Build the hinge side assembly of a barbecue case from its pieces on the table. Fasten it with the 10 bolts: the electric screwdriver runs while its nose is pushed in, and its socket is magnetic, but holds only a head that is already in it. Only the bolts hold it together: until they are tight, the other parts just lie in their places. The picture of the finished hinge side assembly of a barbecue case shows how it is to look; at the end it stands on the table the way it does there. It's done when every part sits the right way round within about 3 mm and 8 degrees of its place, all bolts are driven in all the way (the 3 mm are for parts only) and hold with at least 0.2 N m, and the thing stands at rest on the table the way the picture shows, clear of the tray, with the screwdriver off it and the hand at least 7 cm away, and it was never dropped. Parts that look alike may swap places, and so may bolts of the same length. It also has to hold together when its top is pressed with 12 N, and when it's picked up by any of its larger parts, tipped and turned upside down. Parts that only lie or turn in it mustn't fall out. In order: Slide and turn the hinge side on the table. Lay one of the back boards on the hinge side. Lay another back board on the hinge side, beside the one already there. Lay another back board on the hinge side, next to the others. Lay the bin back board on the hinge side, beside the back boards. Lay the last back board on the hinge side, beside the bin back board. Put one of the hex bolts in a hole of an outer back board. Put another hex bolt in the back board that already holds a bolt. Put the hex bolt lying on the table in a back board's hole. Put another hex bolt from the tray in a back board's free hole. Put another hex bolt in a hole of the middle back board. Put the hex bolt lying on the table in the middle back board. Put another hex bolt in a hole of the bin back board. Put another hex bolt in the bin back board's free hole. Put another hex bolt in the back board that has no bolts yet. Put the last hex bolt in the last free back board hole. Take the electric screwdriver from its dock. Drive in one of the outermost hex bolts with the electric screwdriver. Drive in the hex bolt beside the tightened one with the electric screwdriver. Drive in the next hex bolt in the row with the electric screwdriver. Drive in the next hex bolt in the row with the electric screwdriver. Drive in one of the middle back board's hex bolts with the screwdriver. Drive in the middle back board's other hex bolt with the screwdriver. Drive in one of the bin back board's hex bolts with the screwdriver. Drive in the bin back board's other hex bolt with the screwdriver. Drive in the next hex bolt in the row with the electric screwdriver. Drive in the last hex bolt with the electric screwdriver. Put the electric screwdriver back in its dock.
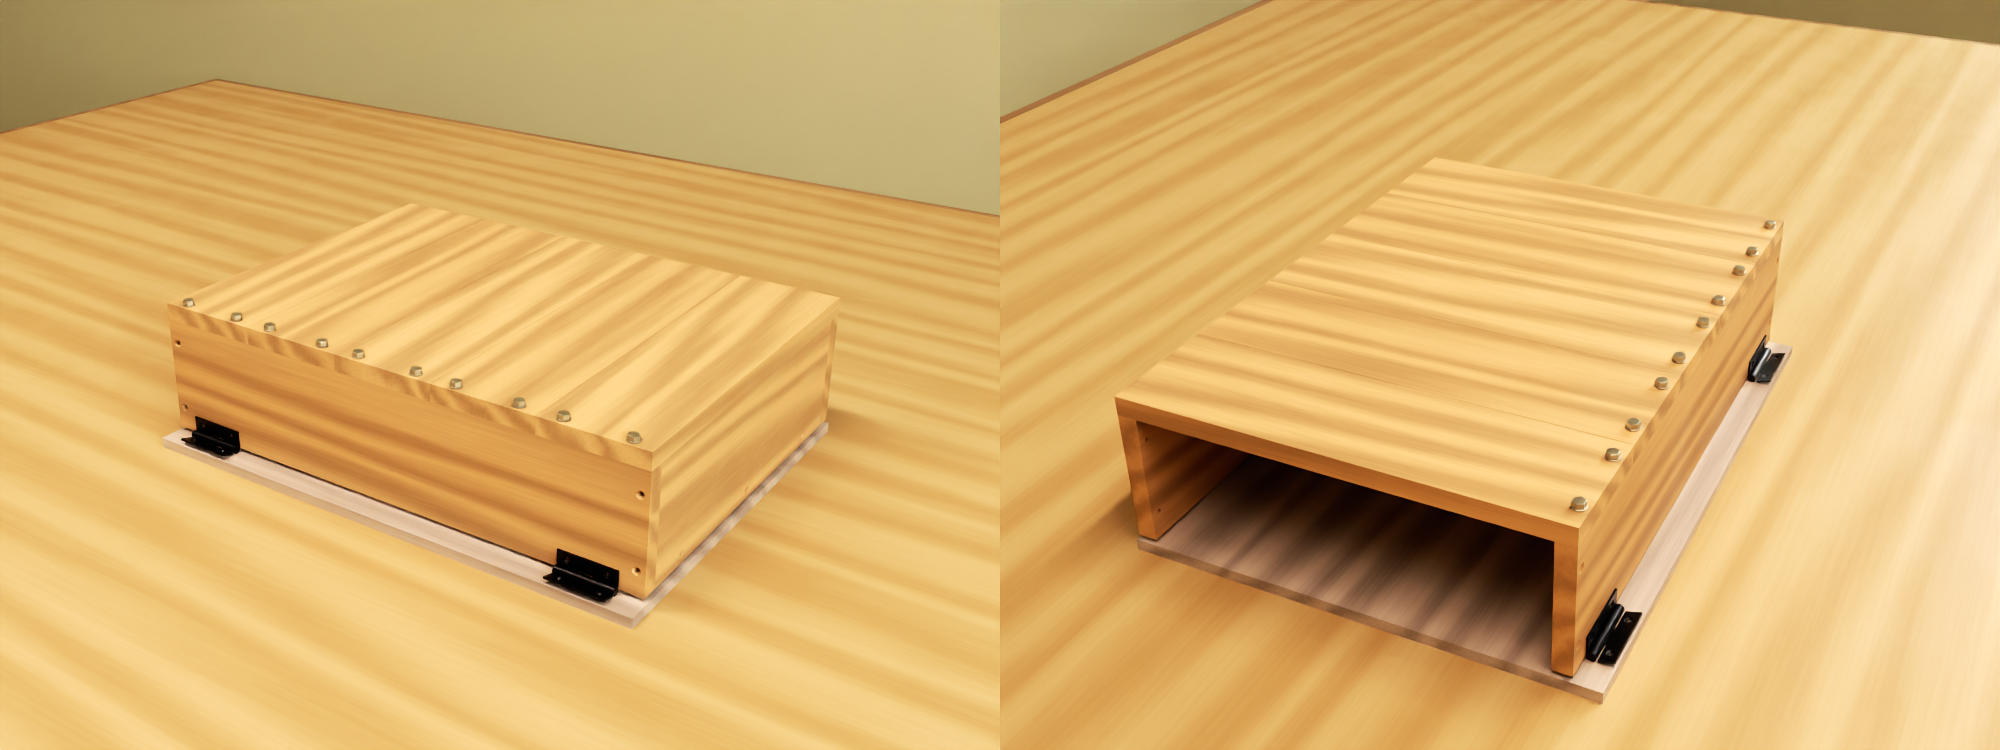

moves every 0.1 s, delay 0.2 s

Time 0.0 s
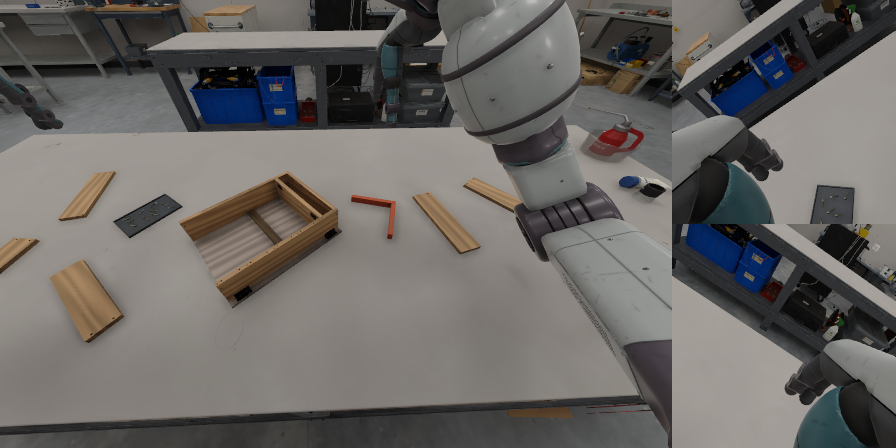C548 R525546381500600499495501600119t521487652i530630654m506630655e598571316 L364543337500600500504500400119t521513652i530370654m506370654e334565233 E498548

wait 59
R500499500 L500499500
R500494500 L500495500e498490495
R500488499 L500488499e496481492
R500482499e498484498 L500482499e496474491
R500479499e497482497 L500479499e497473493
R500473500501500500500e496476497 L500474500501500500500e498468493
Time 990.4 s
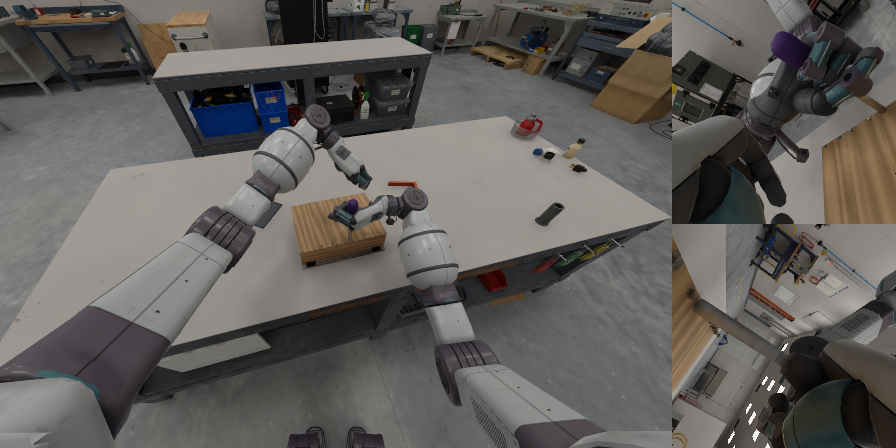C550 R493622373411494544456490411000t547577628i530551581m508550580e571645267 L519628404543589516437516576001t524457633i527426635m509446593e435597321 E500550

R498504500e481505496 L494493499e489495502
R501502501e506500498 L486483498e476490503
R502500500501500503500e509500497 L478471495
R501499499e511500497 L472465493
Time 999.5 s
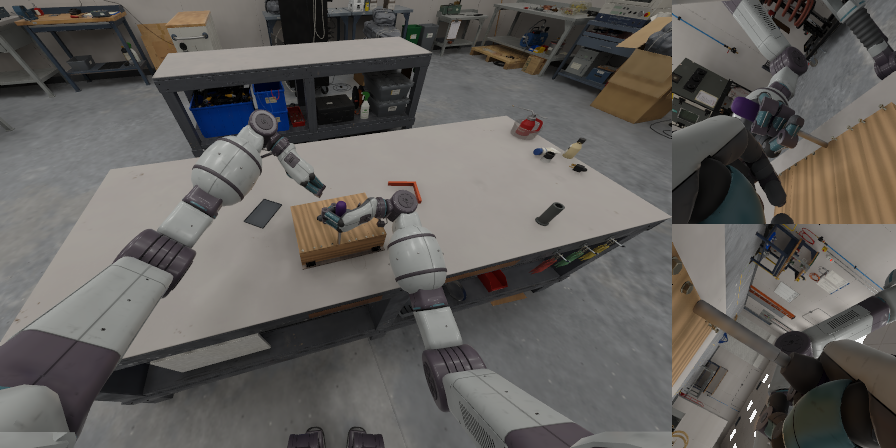C550 R484622371411494545456489411000t548577628i530551581m507550580e559648264 L481627394542589516438516576001t524457633i527426635m509446593e403602309 E500550

R503499500e512500500
R502498500e511499500
R501496499e511499500
R499493498e512498501
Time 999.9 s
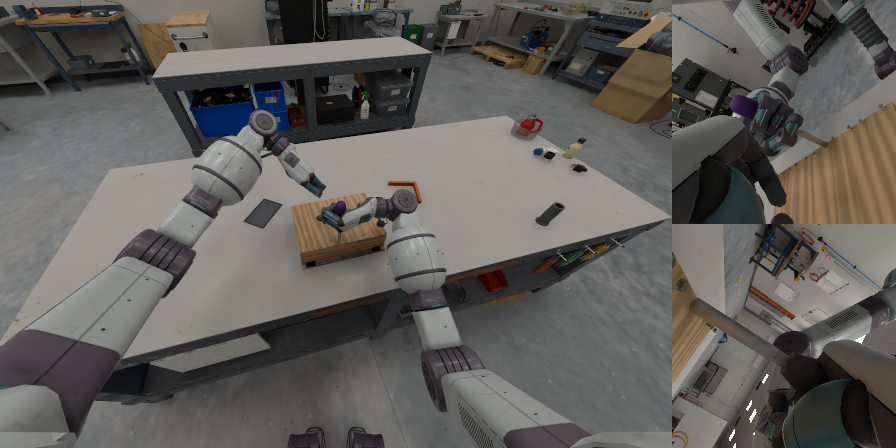C551 R485621370411494545455489411000t548577628i530551581m507550580e564647265 L480627393542589516437516576001t524457633i527426635m509446593e403602309 E500550

R496488497500500501500e513497503
R492485497
R485492495499499499500e502498502
R483497495e504498502
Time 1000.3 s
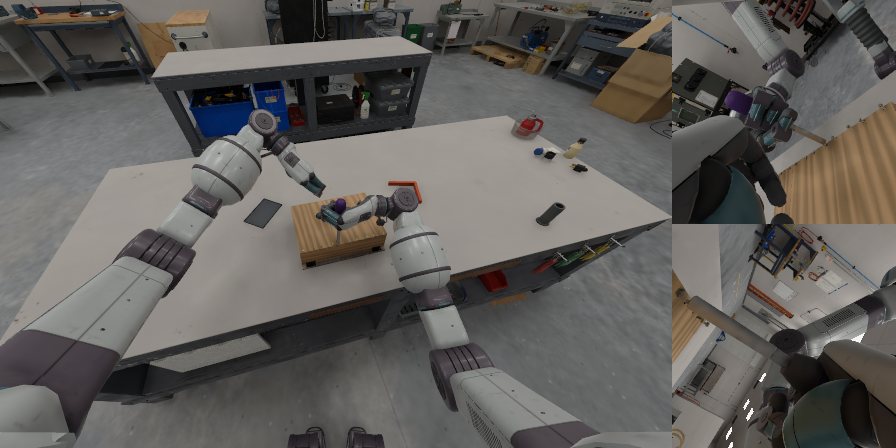C551 R483617369411492545456489411000t548577628i530551581m508550580e568646265 L480627394542589516437516576001t524457633i527426635m509446593e403602309 E500550

R489500497
hold
R501501500
Rm501502496
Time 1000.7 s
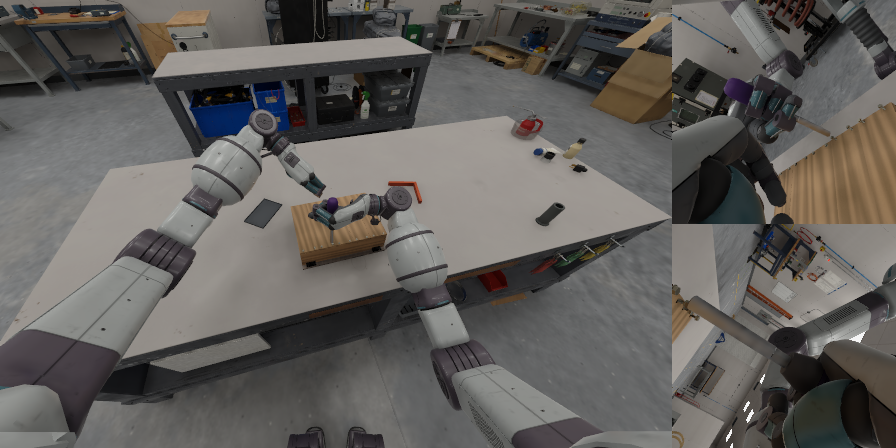C551 R479616368411493545456489411000t548577628i530551581m508550580e569646266 L481627394542589516437516576001t524457633i527426635m509446593e403602309 E500550

hold
hold
hold
hold
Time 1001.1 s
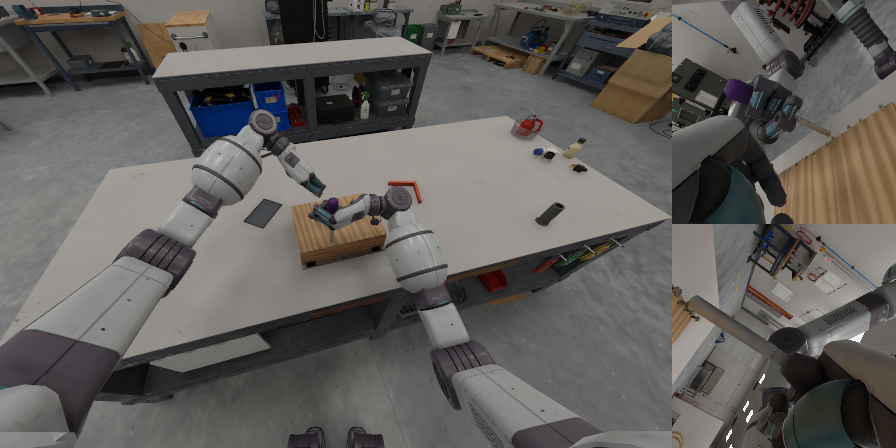C551 R479616368411493545456489411000t548577628i530551581m508550580e569646266 L481627394542589516437516576001t524457633i527426635m509446593e403602309 E500550

hold
Rm500503497
hold
Rm499503497
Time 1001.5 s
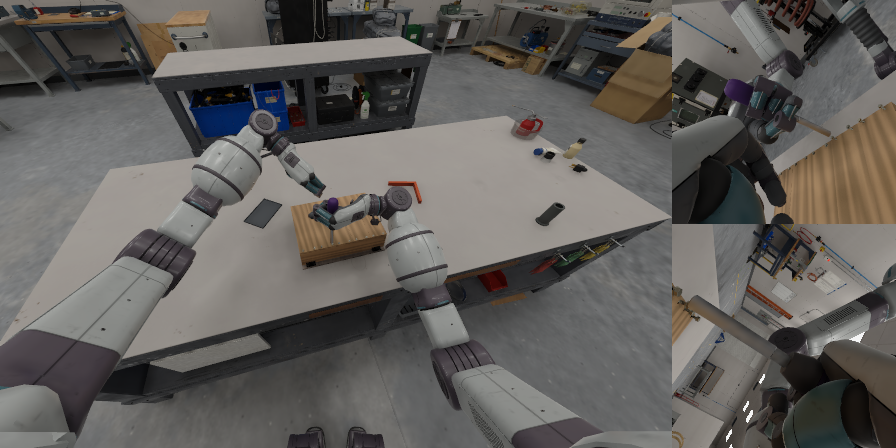C551 R479616368411493545456489411000t548577628i530551581m508550580e569646266 L480627394542589516437516576001t524457633i527426635m509446593e403602309 E500550

hold
hold
R500501500i501508492
R501504501
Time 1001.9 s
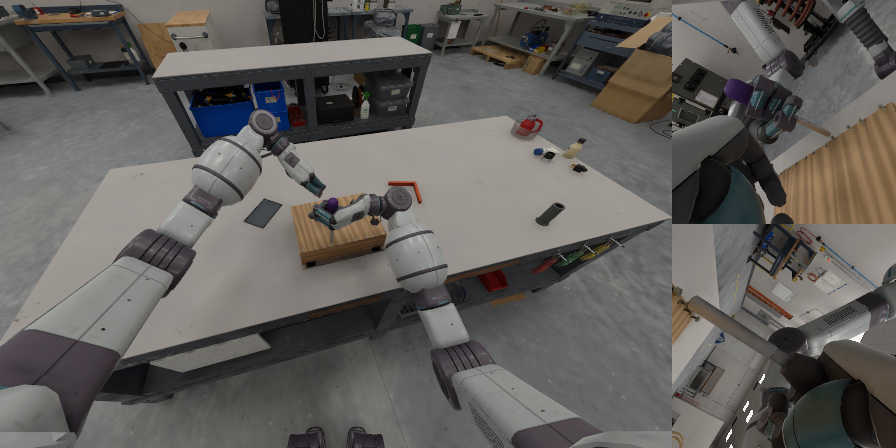C551 R479616368411493545456489411000t548577628i530551581m507550580e569646266 L480627394542589516437516576001t524457633i527426635m509446593e403602309 E500550

R502504501
L500500500
R500500500
hold
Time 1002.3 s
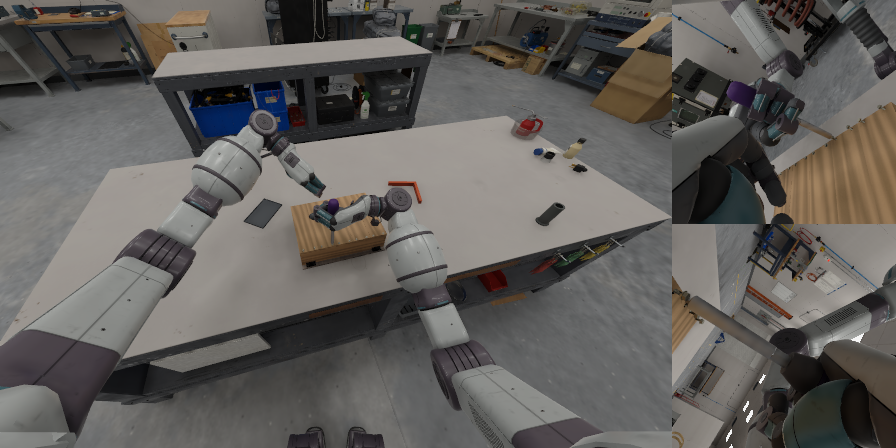C551 R480617369411493545456489411000t548577628i530551581m507550580e569646266 L480628394542589516437516576001t524457633i527426635m509446593e403602309 E500550

hold
hold
R500501500
R500503500
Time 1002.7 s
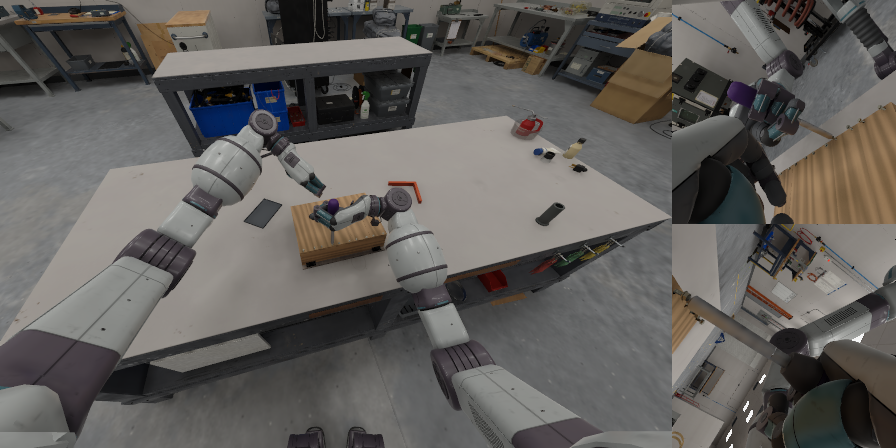C551 R479618369411493545456489411000t548577628i530551581m507550580e569646266 L480627394542589516437516576001t524457633i527426635m509446593e403602309 E500550

R500504500
R500505500m501503496
R500506500
R499506500
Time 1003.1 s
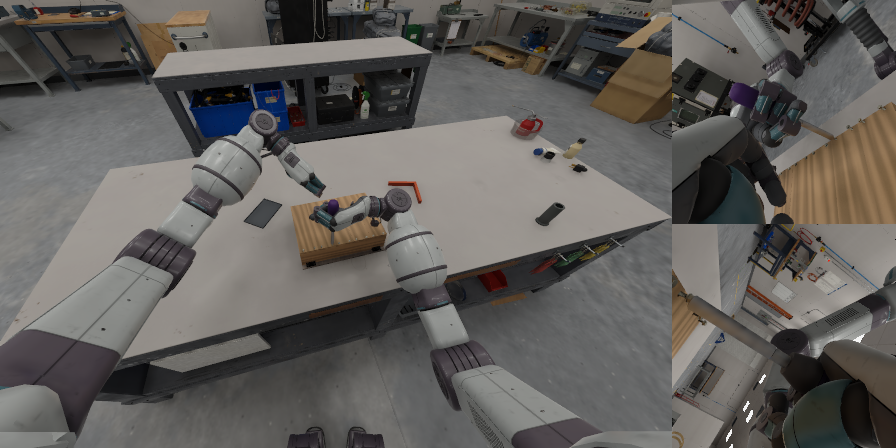C550 R479619369411493545456489411000t548577628i530551581m507550580e569646266 L480627394542589516437516576001t524457633i527426635m509446593e403602309 E500550

hold
hold
R500504500
hold
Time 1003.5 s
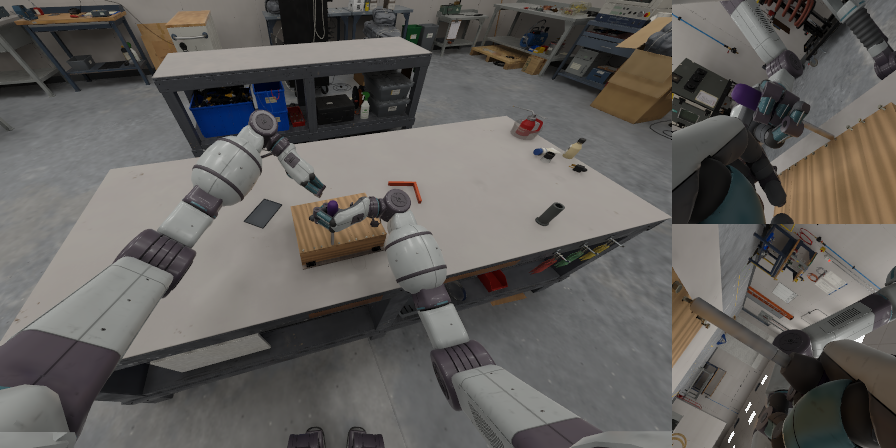C550 R479620369411494545456489411000t548577628i530551581m508550580e569646266 L480628394542589516437516576001t524457633i527426635m509446593e403602309 E500550

R500504500m500503496
R500503501
R500504501
hold
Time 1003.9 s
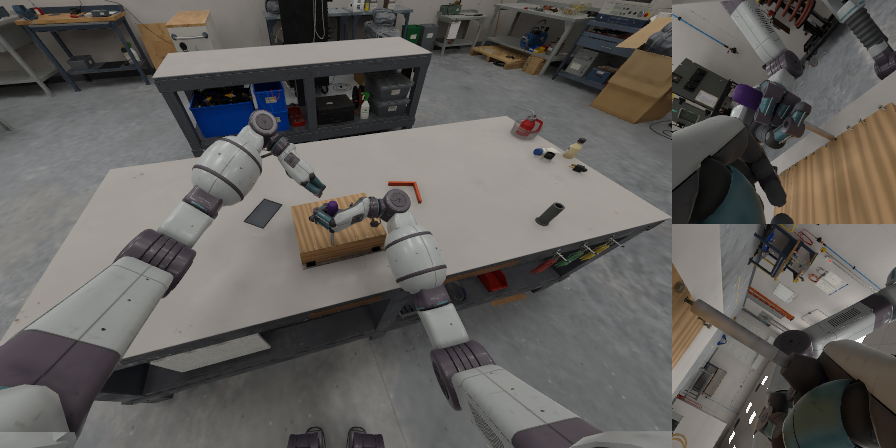C550 R479620369411494544456489411000t548577628i530551581m508550580e569646266 L480628394542589516437516576001t524457633i527426635m509446593e403602309 E500550

R500504500
hold
hold
R500504500
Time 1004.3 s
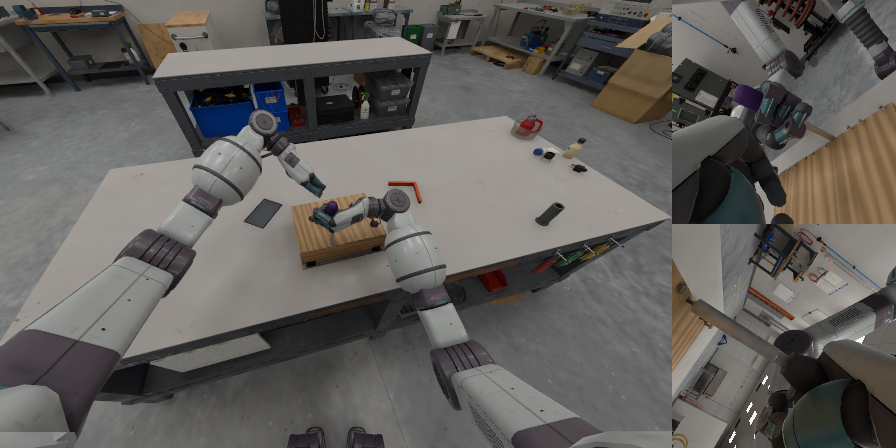C550 R479620369411495545456489411000t548577628i530551581m508550580e569646266 L480628394542589516437516576001t524457633i527426635m509446593e403602309 E500550

hold
hold
R501504500m499503496
hold
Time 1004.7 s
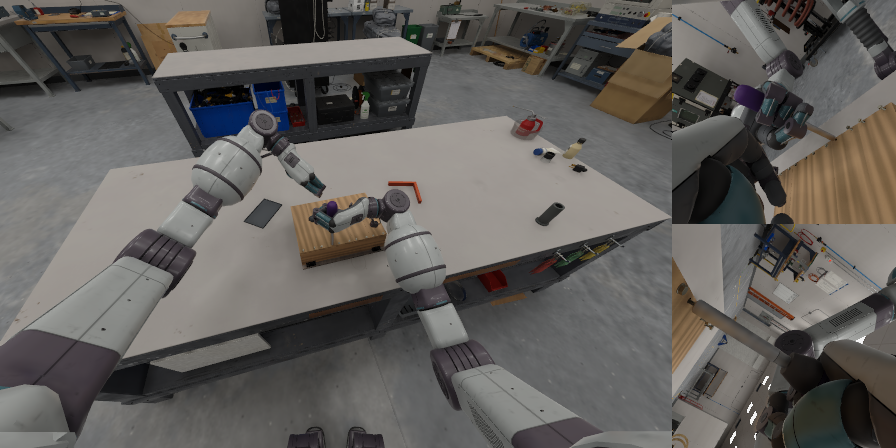C550 R479621369411495545456489411000t548577628i530551581m508550580e569646266 L480627394542589516437516576001t524457633i527426635m509446593e403602309 E500550

hold
hold
R500504500
Rm501503497
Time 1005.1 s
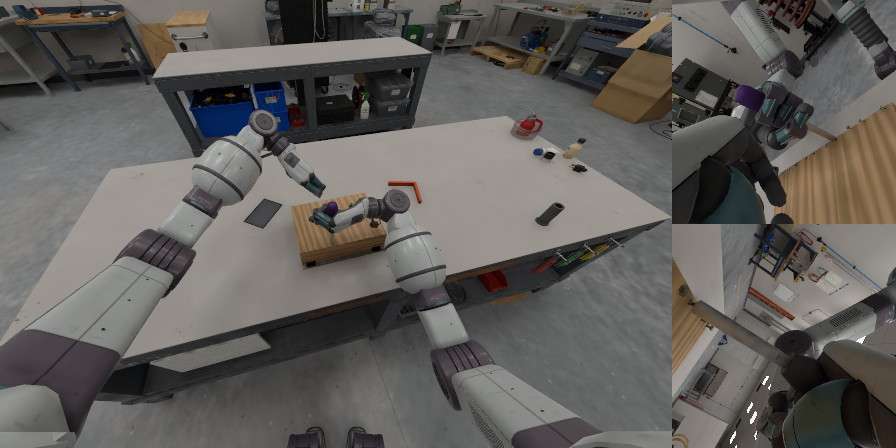C550 R479621369411495545456489411000t548577628i530551581m507550580e569646266 L480627394542589516437516576001t524457633i527426635m509446593e403602309 E500550

R501504500
R501504500
hold
hold
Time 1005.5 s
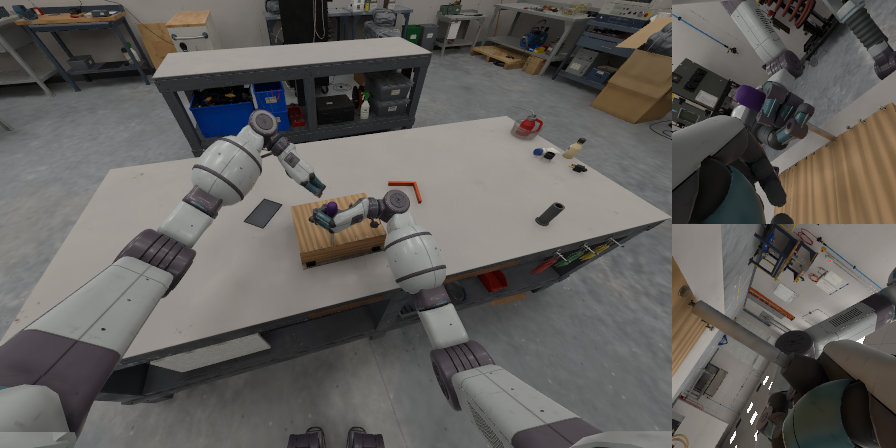C550 R479621369411495545456489411000t548577628i530551581m508550580e569646266 L480627394542589516437516576001t524457633i527426635m509446593e403602309 E500550

R501504500m500503496
hold
hold
R500505500
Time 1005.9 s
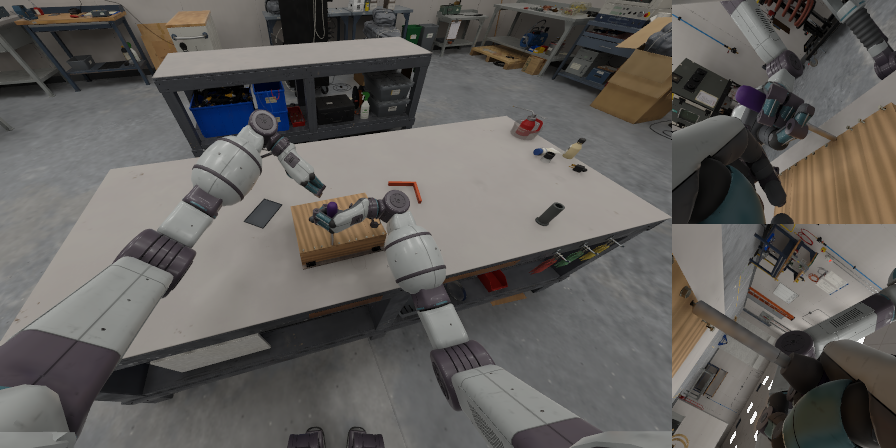C550 R479621369411495545456489411000t548577628i530551581m508550580e569646266 L480627394542589516437516576001t524457633i527426635m509446593e403602309 E500550

hold
hold
R501504500
hold
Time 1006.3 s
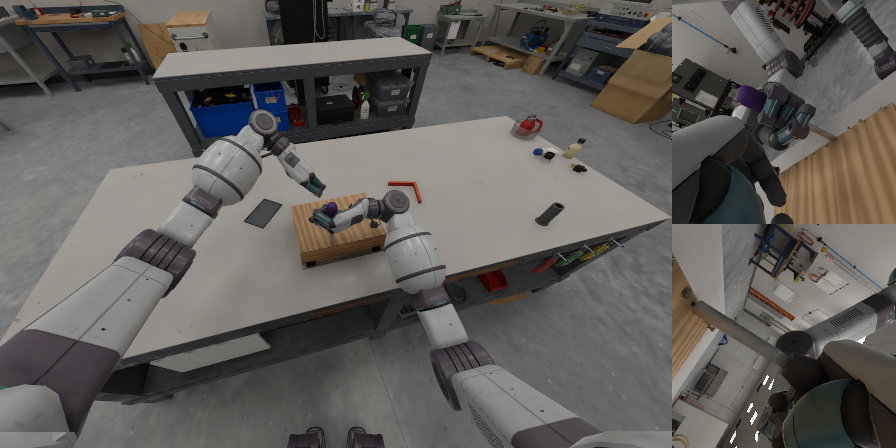C550 R479622369411495545456489411000t548577628i530551581m507550580e569646266 L480627394542589516437516576001t524457633i527426635m509446593e403602309 E500550

hold
R501504500
hold
hold
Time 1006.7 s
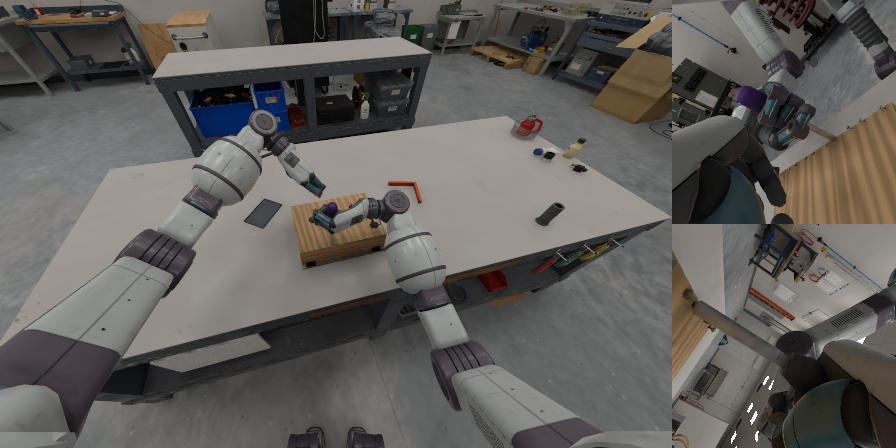C550 R479622369411495545456489411000t548577628i530551581m507550580e569646266 L480627394542589516437516576001t524457633i527426635m509446593e403602309 E500550

hold
R500505500
hold
R501504500
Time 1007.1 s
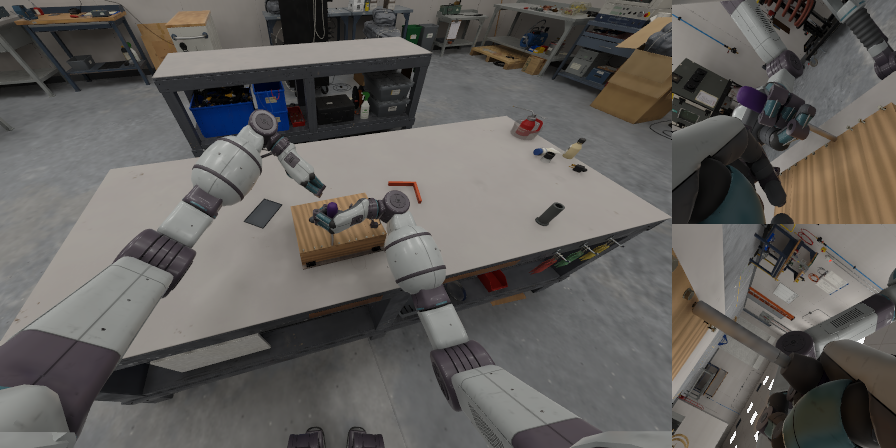C550 R479622369411495545456489411000t548577628i530551581m507550580e569646266 L480627394542589516437516576001t524457633i527426635m509446593e403602309 E500550

hold
R501504500
hold
hold
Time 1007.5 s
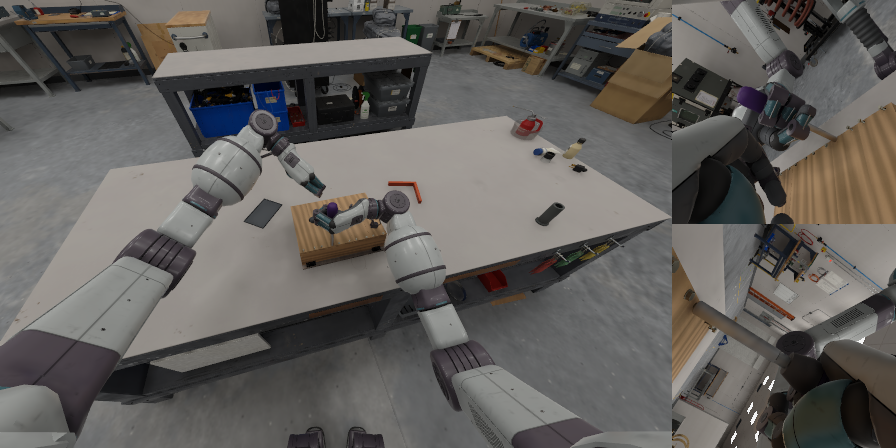C550 R479622369411495545456489411000t548577628i530551581m507550580e569646266 L481627394542589516437516576001t524457633i527426635m509446593e403602309 E500550

Ri502507492
R500505500m501503496
hold
hold
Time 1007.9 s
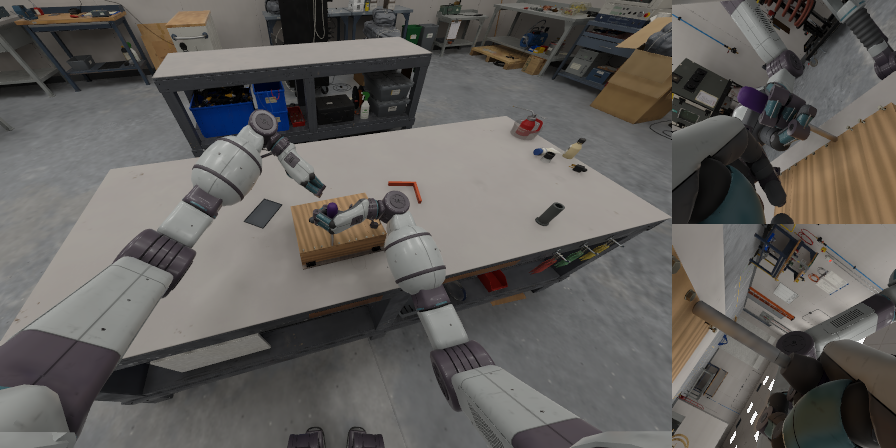C550 R479622369411495545456489411000t548577628i530551581m508550580e569646266 L480627394542589516437516576001t524457633i527426635m509446593e403602309 E500550

R501504500
hold
R501504501500501502500
Rm500503496
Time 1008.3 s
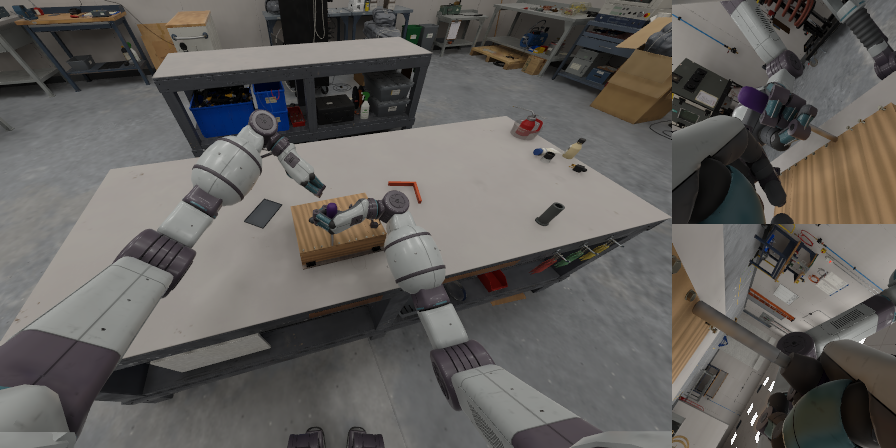C550 R479622369410495544456489411000t548577628i530551581m508550580e569646266 L480627394542589516437516576001t524457633i527426635m509446593e403602309 E500550

hold
Re456509489
hold
R498503498e481505494
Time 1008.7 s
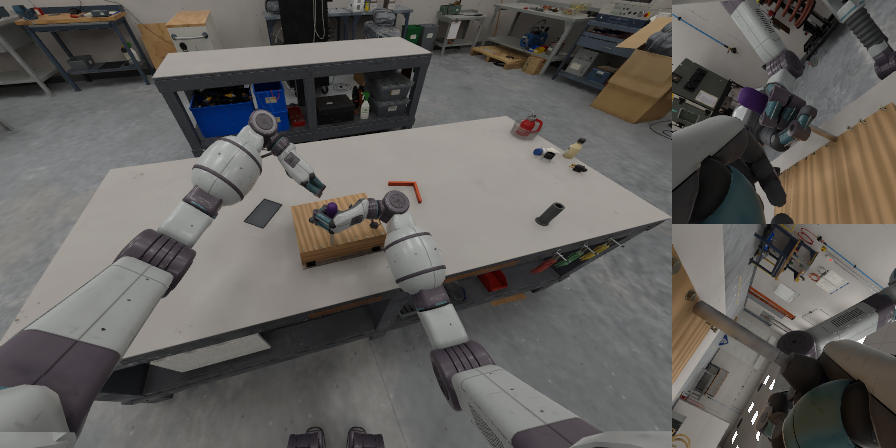C550 R479622369411495545456489411000t548577628i530551581m508550580e564647265 L480627394542589516437516576001t524457633i527426635m509446593e402602309 E500550

R501501500m500503496e510500500
R502499500i501507492e512499500
R502496500e511498500
R501493499e512498500
